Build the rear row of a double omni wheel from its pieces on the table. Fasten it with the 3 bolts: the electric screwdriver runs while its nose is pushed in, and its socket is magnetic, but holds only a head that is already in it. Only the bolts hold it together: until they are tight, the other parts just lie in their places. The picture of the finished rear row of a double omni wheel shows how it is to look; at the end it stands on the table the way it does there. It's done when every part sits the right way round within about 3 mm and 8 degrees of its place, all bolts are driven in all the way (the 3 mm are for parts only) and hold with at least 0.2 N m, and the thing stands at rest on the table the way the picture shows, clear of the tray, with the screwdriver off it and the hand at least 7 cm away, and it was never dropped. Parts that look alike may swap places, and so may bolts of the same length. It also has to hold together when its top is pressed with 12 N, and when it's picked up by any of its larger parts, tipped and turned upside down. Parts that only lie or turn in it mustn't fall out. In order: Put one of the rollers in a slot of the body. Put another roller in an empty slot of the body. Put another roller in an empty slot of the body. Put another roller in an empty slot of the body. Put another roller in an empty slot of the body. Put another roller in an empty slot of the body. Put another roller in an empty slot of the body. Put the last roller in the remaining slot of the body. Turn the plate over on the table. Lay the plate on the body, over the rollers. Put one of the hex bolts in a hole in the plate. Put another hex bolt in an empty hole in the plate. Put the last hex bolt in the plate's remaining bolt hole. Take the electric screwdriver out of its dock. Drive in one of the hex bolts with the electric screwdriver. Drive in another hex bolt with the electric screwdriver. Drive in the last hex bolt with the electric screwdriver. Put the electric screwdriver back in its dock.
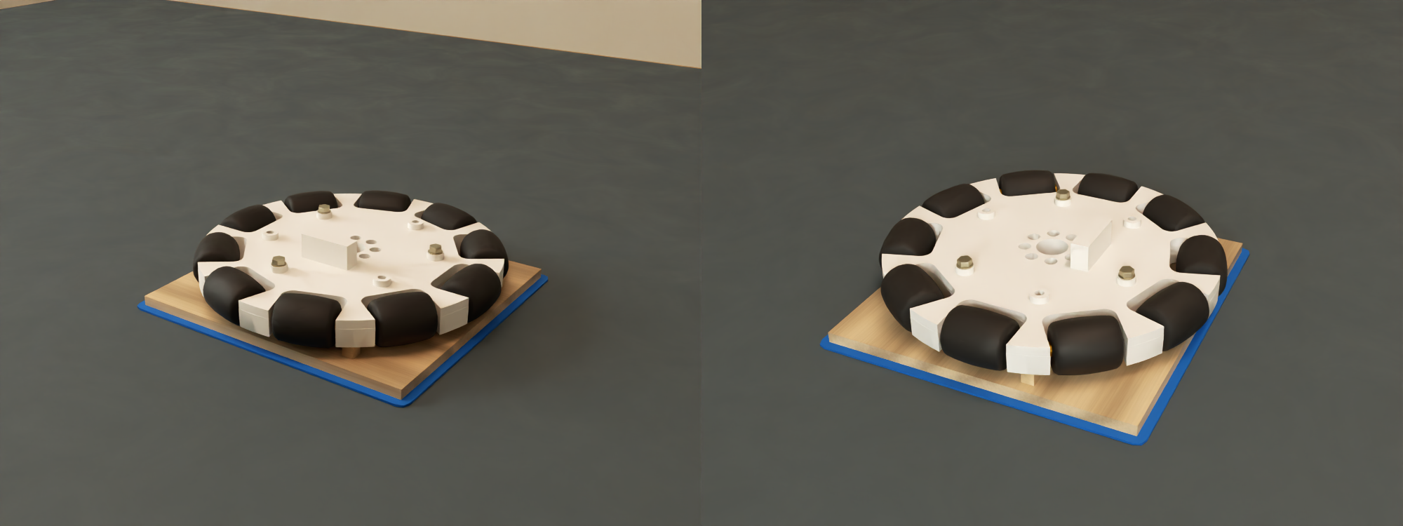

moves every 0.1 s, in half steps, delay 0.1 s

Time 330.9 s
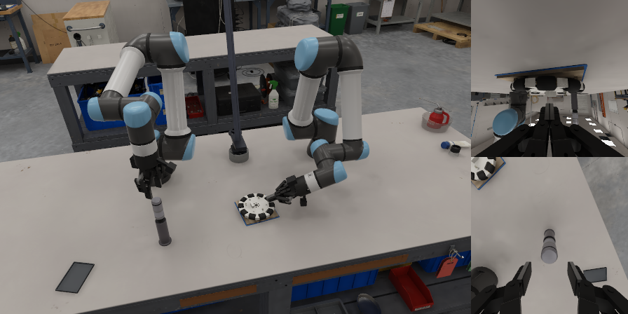C534 R432672468500600500468500405056 L533718507411545502498501400000

R498564499
R497556501
R497542501
R499528502
R502514501
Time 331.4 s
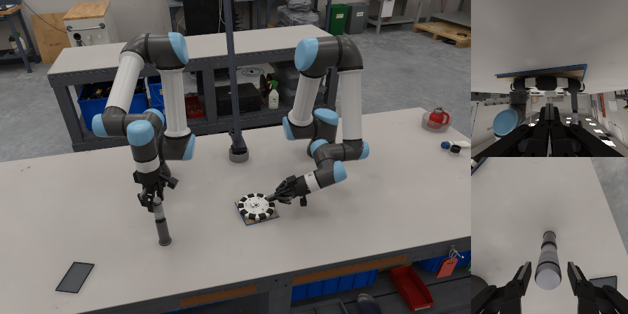C534 R431687468500600501468501405056 L533718507411545502498501400000

hold
R500500500
R500500500500500500460
R500500500500500500460
R500500500500500500460
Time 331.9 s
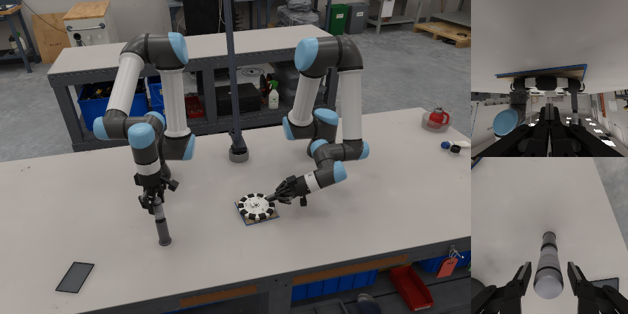C534 R431689468500600500468500405056 L533718507411545502498501400000

R500500500500500500467
hold
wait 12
R500488500 L493506503
R499472502 L485514505
R497444501 L484518504
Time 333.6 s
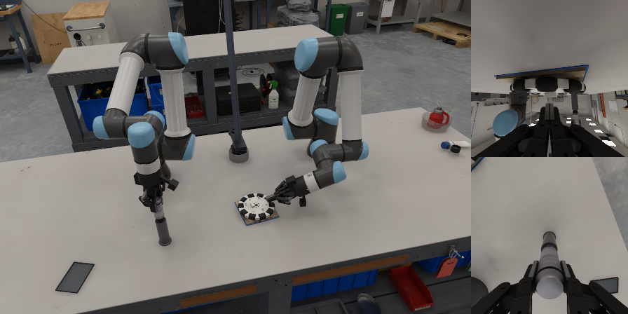C534 R431687468500600500467500405033 L532719507411545502498501400000

R497420501 L489518503
R500404500 L495516501
R502400501 L497512501
R520408510 L500508500
R546426521 L499508502
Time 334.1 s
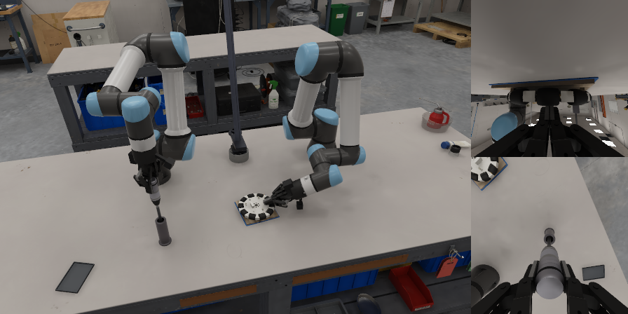C534 R432665469500600500467500405033 L530722507411545502498501400000

R567456536 L501510503
R580482549 L501512503
R589500554
R592504556 L503512502
R593504554
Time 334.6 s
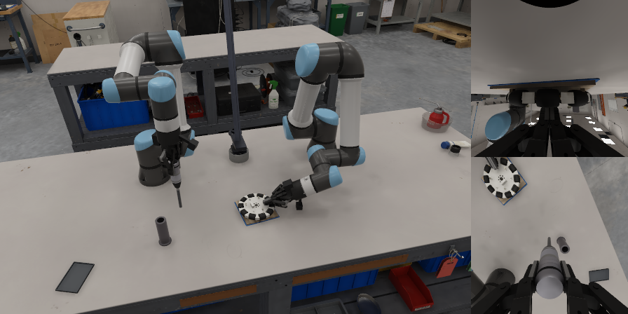C534 R449657479499600500467500405033 L530723507410544502498500400000

R595504555
R597508556
R592512553
R588514551
R588516548
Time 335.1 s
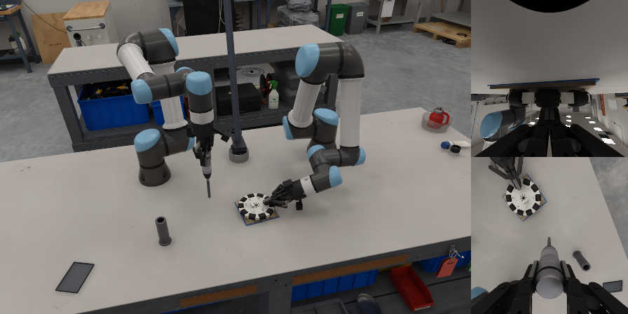C534 R474660494499600500467500405033 L530723507410543502498500400000

R584516546
R585518549
R588520551
R589522549
R586526547
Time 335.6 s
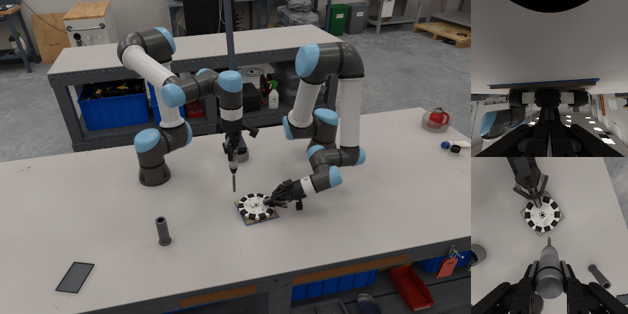C534 R500665509499600500467500405033 L530723507410543502498500400000

R582532543
R568536534
R550538526
R533536515
R519528504
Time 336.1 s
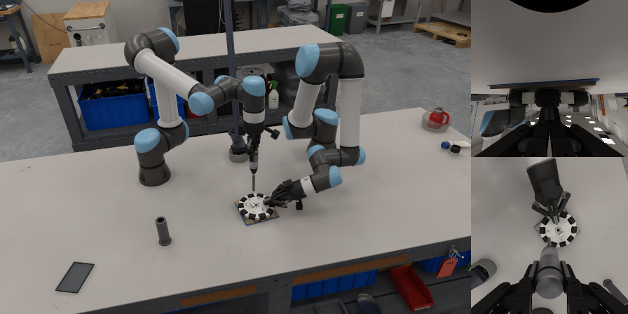C534 R518674518499600500467500405033 L530723507410543502498500400000

R510516499
hold
hold
hold
hold
hold
